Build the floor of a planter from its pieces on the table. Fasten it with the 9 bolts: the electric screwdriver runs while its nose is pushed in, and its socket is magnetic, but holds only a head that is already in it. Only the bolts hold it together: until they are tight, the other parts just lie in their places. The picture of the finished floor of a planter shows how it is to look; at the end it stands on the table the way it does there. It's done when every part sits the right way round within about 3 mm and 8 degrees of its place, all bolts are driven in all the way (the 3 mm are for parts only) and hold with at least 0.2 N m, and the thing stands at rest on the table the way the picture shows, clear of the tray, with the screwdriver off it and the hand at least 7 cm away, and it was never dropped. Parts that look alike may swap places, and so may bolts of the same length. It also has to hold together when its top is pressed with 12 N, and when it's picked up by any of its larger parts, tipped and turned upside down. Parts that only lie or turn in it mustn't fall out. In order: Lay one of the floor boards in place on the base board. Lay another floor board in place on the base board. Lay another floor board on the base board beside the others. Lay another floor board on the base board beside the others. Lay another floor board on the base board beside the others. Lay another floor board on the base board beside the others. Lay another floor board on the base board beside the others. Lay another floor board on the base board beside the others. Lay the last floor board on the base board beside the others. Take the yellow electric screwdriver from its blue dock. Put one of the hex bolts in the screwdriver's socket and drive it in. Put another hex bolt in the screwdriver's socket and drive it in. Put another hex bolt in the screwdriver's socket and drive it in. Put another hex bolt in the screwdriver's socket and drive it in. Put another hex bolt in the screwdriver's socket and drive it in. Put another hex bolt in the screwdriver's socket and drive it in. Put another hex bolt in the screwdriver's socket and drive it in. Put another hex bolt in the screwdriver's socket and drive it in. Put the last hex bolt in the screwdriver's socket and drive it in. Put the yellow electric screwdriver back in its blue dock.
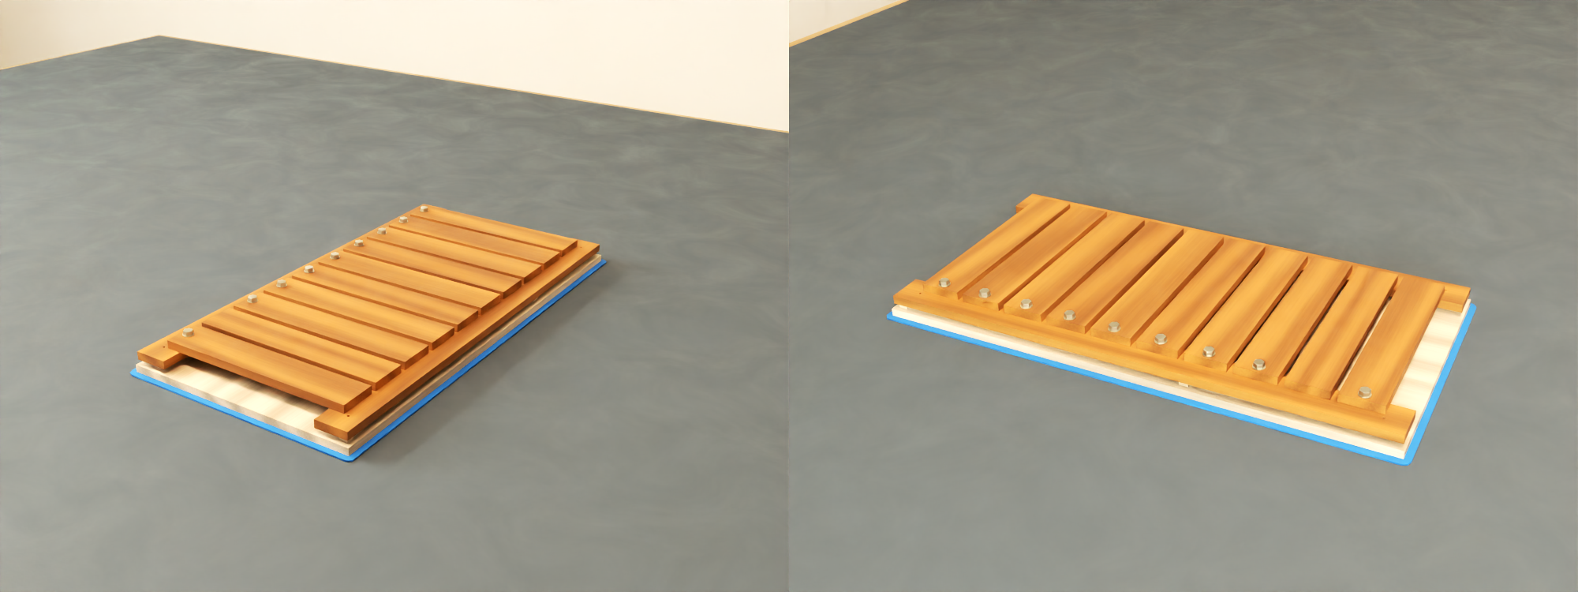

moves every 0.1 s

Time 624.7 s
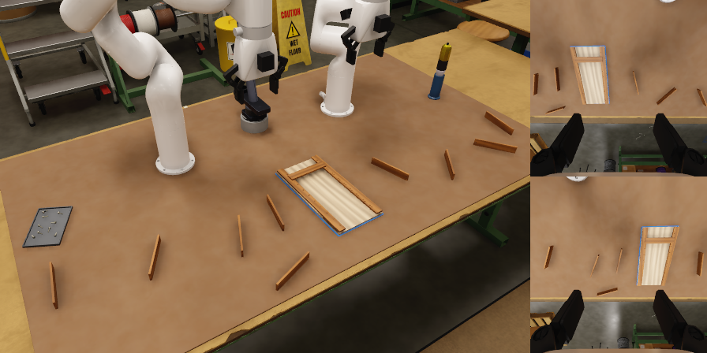C540 R489645491500600500585500552089e390595526 L561638530500600500586501552089e570590634

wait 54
R500500500500500500460
R498508497500512500460
R496522493500532500460
R494533490500546500500
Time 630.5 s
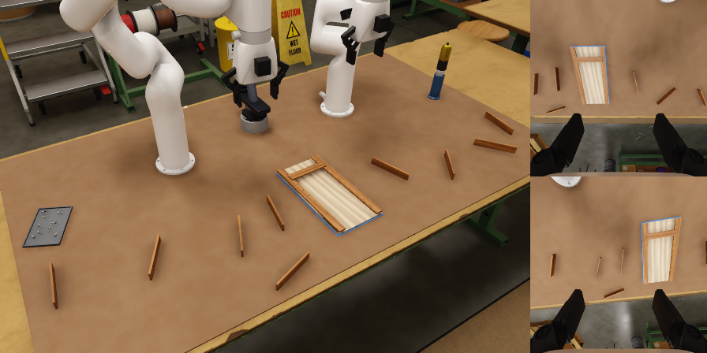C540 R488649489500600500595500532084e390595529 L561638530500600500586501552089e570590634

R495535490500549500460
R495535488500551500460
R495535489499551500463
R493536489499552499500
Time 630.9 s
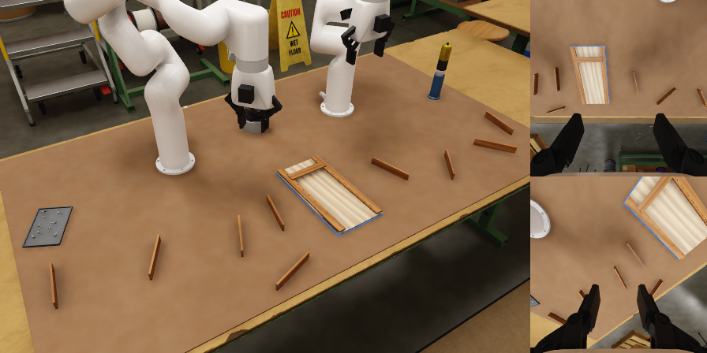C540 R486663485499600500592501460047e393593535 L561638530500600500586501552089e570590634

R493536489499550499500
R493536488499551499500
R494535489500551500500
R494535488500551500500
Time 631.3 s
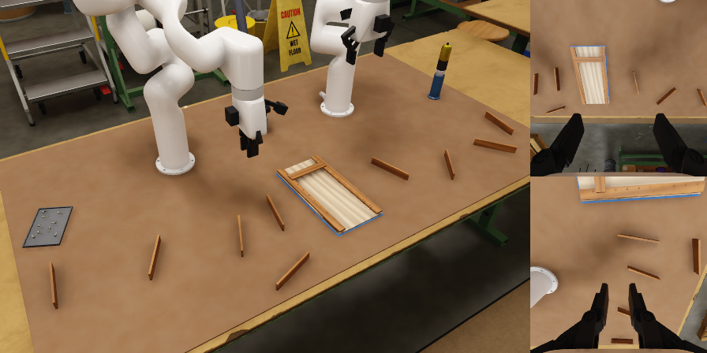C540 R484678480500600500541500409028e399592539 L561638530500600500586501552089e570590634

R496535489499551499500
R495535490499551499500
R494536488499551500500
R493535488499550500500
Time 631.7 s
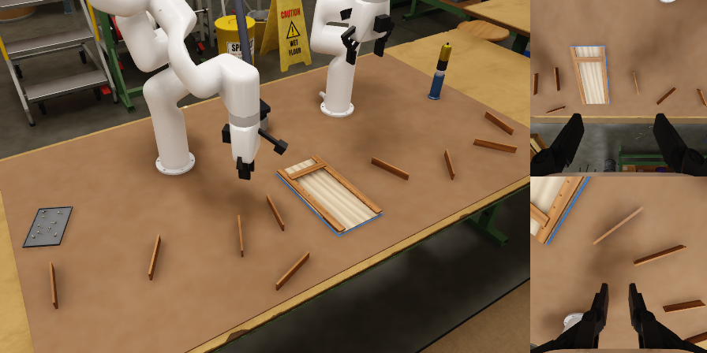C540 R482693475500600500467500406028e408589538 L561638530500600500586501552089e570590634

R491535489499551500500
R491534488499551499500
R494533488499548499500
R496525490499537500500
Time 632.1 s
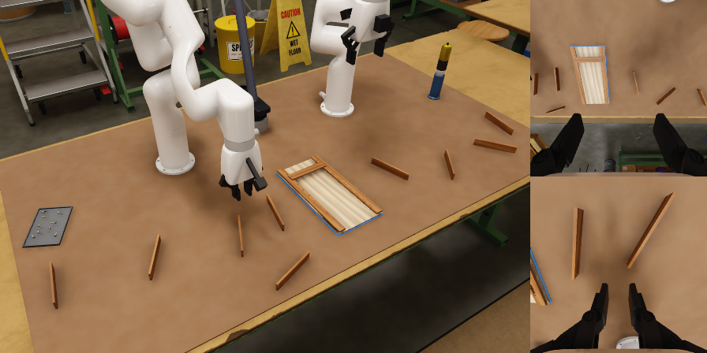C540 R478708470500600500412500452028e418588533 L561638530500600500586501552089e570590634

R498512496499518500500
R501501498
hold
hold
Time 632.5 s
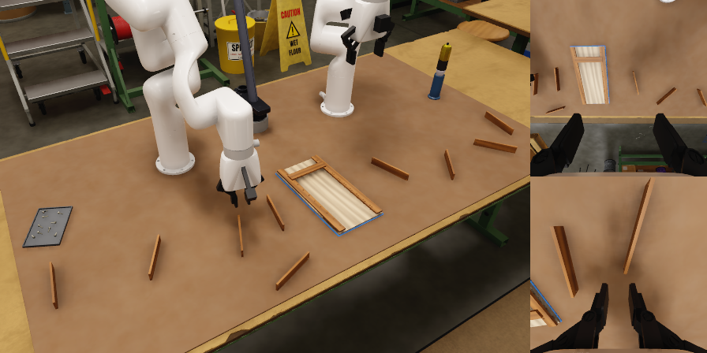C540 R478711469500600499406500466028e420588531 L561638530500600500586501552089e570590634

hold
hold
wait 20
R508501506
R519502513
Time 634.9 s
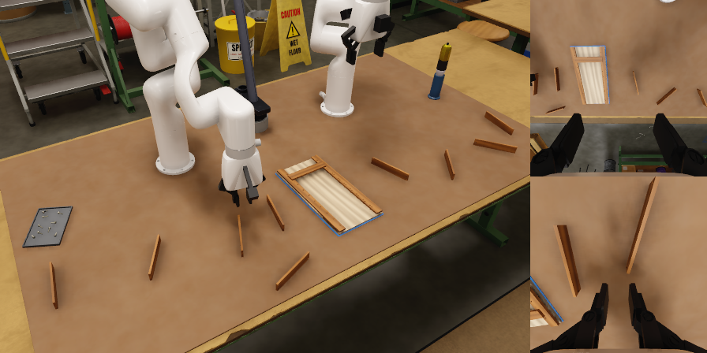C540 R480711470500600499406500466028e420588531 L561638530500600500586501552089e570590634

R529503520
R535505523
R535509524
R529513518
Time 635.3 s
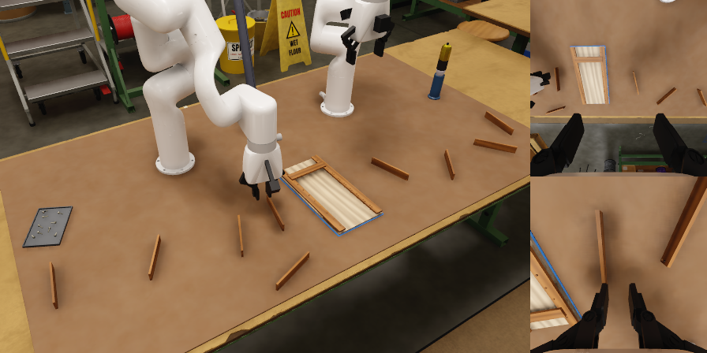C540 R494714479500600499406500466028e426589529 L561638530500600500586501552089e570590634

R519520513
R508524506500500499490
R501524503
R500518501
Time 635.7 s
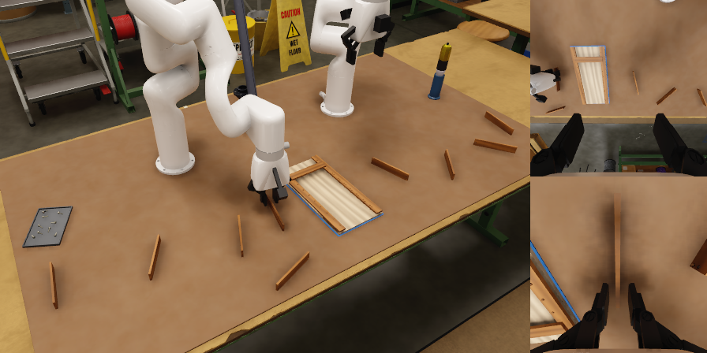C540 R497723482500600499406500466022e434590523 L561638530500600500586501552089e570590634

R499510500
R499504499500500500500
hold
R500500500500500500482
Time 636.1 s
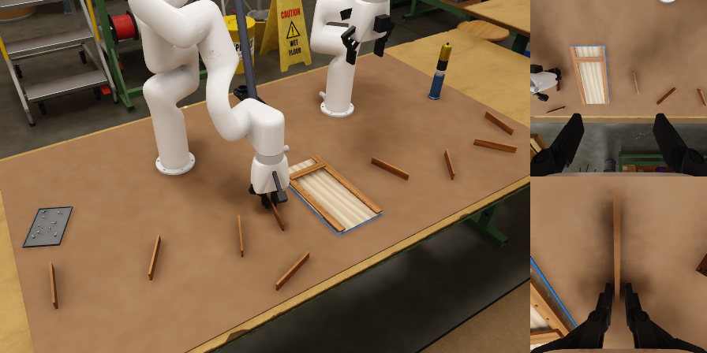C540 R497725482500600500406500466016e436591522 L561638530500600500586501552089e570590634

hold
hold
hold
hold
